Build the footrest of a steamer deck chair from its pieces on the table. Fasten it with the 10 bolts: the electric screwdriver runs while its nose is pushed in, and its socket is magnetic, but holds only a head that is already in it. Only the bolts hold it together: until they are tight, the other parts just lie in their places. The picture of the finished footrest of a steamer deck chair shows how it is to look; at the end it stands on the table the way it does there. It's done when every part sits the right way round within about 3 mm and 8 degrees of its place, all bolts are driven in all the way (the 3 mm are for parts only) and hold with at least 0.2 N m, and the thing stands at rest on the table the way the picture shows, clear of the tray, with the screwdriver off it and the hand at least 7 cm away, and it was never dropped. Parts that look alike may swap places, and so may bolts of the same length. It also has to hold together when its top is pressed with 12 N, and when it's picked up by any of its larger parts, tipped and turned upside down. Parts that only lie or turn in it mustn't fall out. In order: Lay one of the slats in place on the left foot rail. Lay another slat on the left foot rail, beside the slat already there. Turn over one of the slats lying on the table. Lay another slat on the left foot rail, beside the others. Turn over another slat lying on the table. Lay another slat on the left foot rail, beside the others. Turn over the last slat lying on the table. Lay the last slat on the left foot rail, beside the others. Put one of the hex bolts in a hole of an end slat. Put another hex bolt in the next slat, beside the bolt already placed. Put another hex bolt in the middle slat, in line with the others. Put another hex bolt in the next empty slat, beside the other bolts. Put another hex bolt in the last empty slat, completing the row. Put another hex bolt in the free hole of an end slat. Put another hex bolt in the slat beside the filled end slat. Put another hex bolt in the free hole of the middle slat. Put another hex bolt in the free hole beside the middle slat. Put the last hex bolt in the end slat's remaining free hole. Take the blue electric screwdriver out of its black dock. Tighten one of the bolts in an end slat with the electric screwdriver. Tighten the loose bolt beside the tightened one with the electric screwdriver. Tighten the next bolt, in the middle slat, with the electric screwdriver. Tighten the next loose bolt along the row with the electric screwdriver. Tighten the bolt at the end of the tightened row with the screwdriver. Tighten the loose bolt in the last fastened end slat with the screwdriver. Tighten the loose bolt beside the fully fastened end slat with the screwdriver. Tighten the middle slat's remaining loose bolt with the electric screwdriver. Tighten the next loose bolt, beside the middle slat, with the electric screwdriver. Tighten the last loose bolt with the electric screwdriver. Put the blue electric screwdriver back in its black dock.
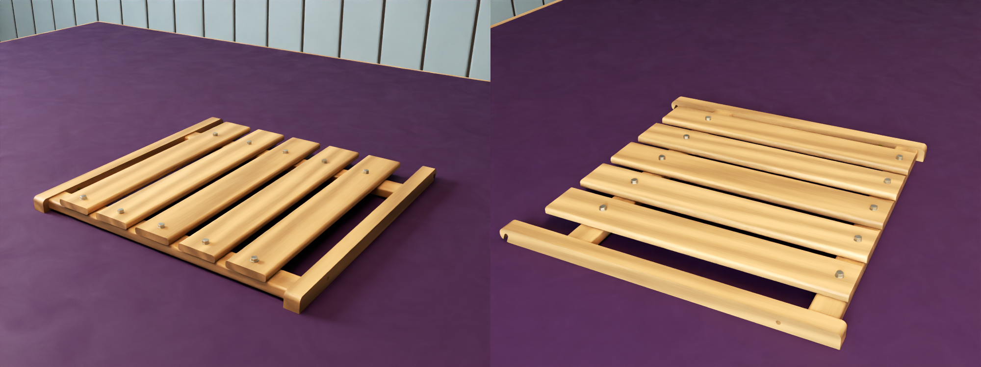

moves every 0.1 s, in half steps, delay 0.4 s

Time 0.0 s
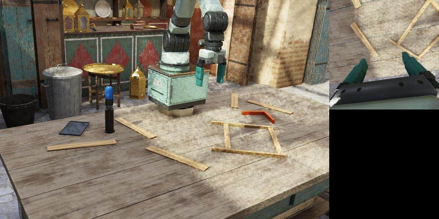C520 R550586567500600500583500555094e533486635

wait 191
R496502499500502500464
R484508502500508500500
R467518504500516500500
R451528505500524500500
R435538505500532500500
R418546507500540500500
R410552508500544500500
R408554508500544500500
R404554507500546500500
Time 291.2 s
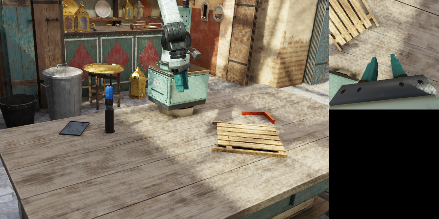C520 R524599583520597488449500414036e495484645

R393498512481552489500
R396498520481552491500
R396498526481552493500
R394498534480552495500
R394498540480552497500
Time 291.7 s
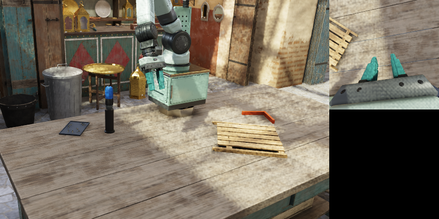C520 R497598581522591464415500448036e482485657

R391498544480552499500
R391498546480552501500e473518567
R391496548481552504500
R393494546481550505500
R391494546481550507500
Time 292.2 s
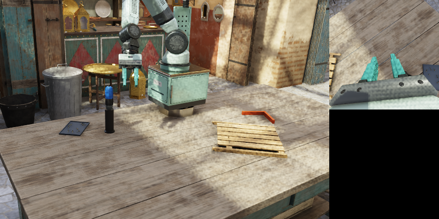C520 R470598589504581442400500493036e470488675

R389496547483552508500
R390498550485552510500
R386496553484552512500
R390496552484552514500
R390506554486552514500
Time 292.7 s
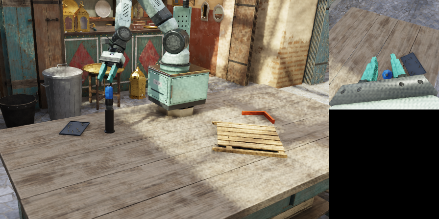C520 R441597601472569434408500538036e464493691

R400522551490548515500
R424552538492536511500
R459584523495520507500
R483606510
R498610502500502502500
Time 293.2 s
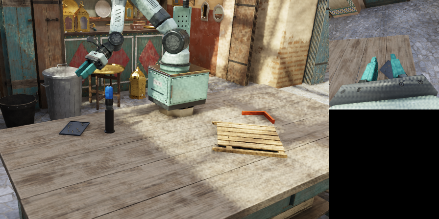C520 R411596615437556446435500576036e457499696

R502612498
R502614498
R502604498
R502596500
R502576500
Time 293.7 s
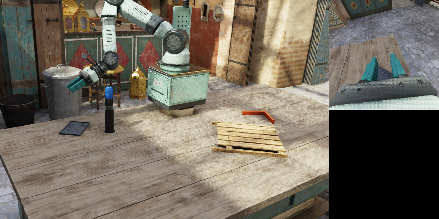C520 R400617621425550456450500586036e440523695

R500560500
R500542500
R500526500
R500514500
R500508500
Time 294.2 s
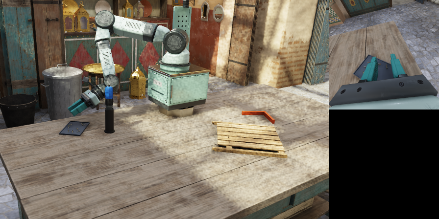C520 R401644621425550456450500586036e431549693

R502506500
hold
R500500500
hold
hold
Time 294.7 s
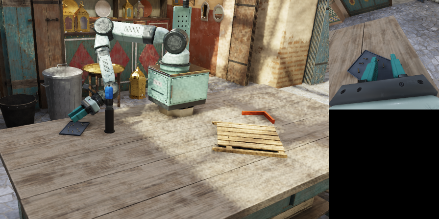C520 R401650621425550456450500586036e430555692

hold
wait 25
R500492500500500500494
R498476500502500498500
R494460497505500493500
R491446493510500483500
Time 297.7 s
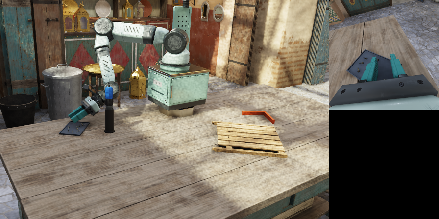C520 R401651621425550456450500586036e430556692

R489454488518500472500
R486472486524496461500
R488488484524486459500
R492492483523470467500
R496494483517456476500
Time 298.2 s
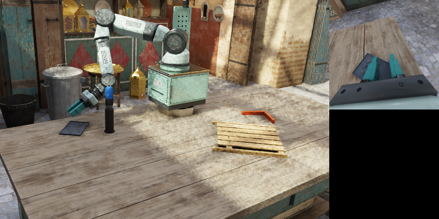C520 R400642620430558459450500586030e432545691

R500496488512450486500
R503498492509446493500
R505500495507442495500
R505502497507442495500
R505500497509444495500
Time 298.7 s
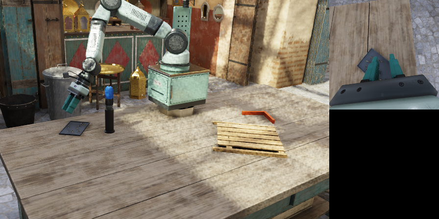C520 R397639615459582460430500572030e439523680

R505500497508444497500
R505498497508444497500
R504500499508442499500
R502498498508444499500
R502500498508444499500
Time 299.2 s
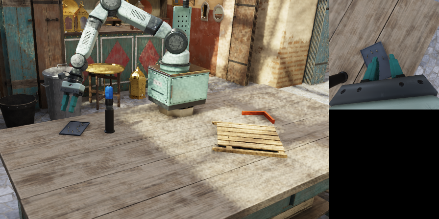C520 R398639614485587452404499529030e439523681

R502500498510444501500
R502500500510444503500e490524483
R500498502508446503500
R498498502507444505500
R500500500507444505500
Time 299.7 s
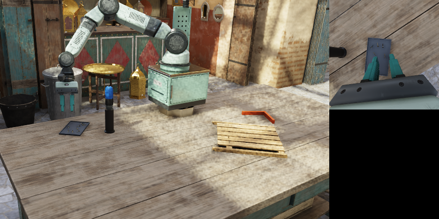C520 R399639614510590458403500477030e437528678

R498500500507442505500
R498500500507444507500
R498498502505444507500
R498498502505444507500e499516480
R496498501503448506500
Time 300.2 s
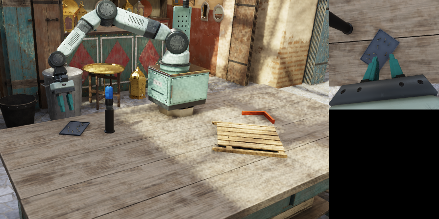C520 R399638614524594474426500432030e435534673

R496500499503450508500
R496500499503458506500
R498500500501468504500
R498498500499478504500
R498498500499486504500
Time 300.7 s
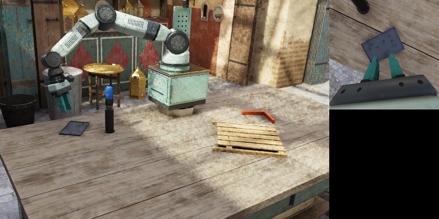C520 R398638615527596491468500405030e434538666

R498500500500492502500
R498500500502494500500
R500500500
hold
hold
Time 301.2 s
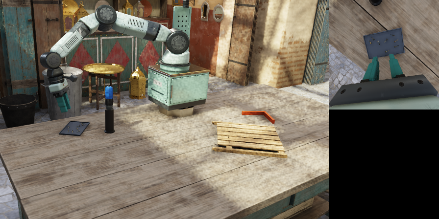C520 R397638614524597497491500400030e435538663

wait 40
R500500500500500500506
R510508501499496496500
R522516505499492490500
R535528507500486484500
R544534506499482478500
R550540507499480476500e490550499
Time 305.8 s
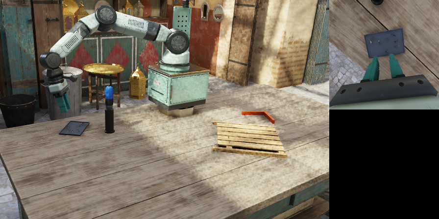C520 R397638614524597499493500400030e435539662

R548538506501480476500
R539530507503484480500
R529522506502488486500
R518516504501492492500
R510512501501496496500
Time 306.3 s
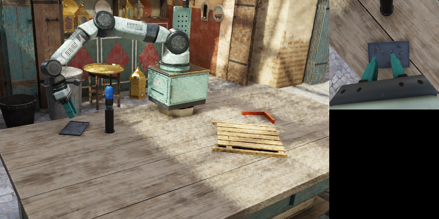C520 R407645616539592502506500400036e433547662

R506508501500498498500
R504506501
hold
R500502500
hold
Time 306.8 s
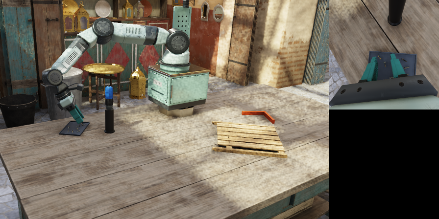C520 R414651617549587508516500401036e432554661

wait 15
R500500500500500500475
R498506500
R498510502500498500500
R500512502
R500512500
R500512500
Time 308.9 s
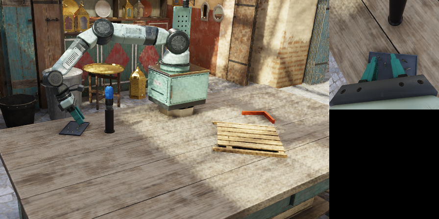C520 R414652617549587508516500401036e432554660

R498510502
R498508502
R500508500
R500508500
R500506500
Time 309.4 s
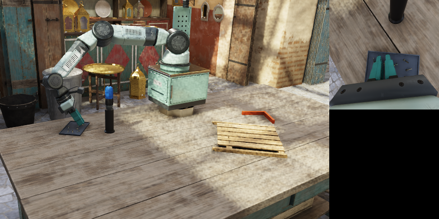C520 R414655617549587508517500401011e432556660

R500506500
hold
R500500500
hold
hold
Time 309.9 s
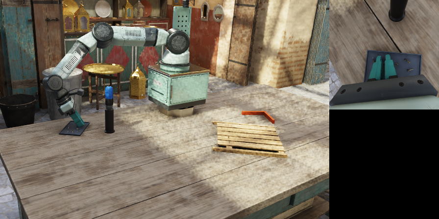C520 R414657618549587508517500401011e432558659

hold
hold
hold
hold
R500500502500500500489
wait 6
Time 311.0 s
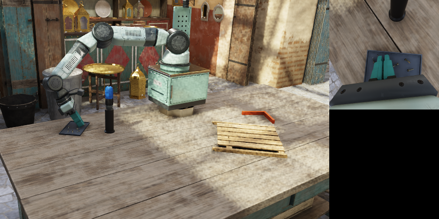C520 R414657618549587508517500401006e432558659

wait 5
R500490500500494498500
R500480502500486498500
R498480502500476500500
R495488503500464500500
R495496505500452500500
R495498505502444500500
R493500505502440500500
R491500505500440500500
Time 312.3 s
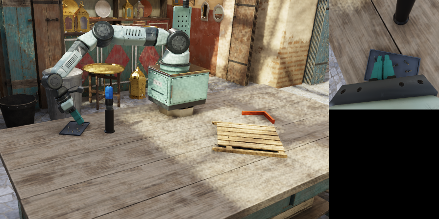C520 R413653618548587514529500404006e433557658

R493500505500440500500e509492481
R493500505500442502500
R491500505500440500500
R490498503500440500500
R490498501500440500500
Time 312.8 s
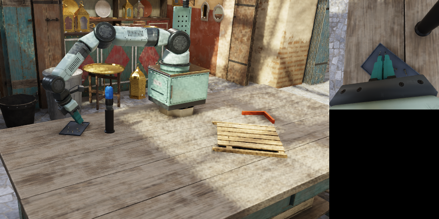C520 R411653620535586536573500431006e435557649

R490500503500442502500e507476495
R492502501500446500500
R492502499500452500500
R494504499500462500500
R496508499500472500500
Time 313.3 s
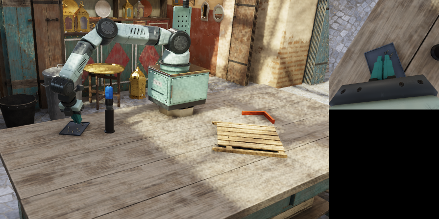C520 R409653621511587549598500479006e438552645

R498512500500484500500
R498514500500492500500
R500512502
R500508502500498500514
R500504500500500500507
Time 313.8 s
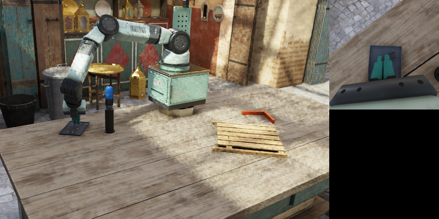C520 R407654620493587550599500514006e439547644

hold
hold
hold
hold
hold
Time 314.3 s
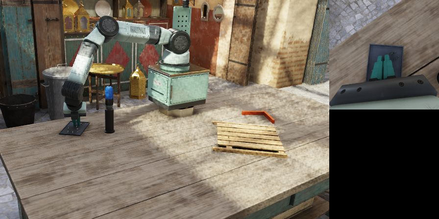C520 R407656620492586550599500516013e439549643

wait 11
R500498500
R500486500500502500500
R500472500500506502500
R502470502498518502500e496486514
R503476505498532500523
R503488505496544499500
R506498503496550499500
R505502505496554499500
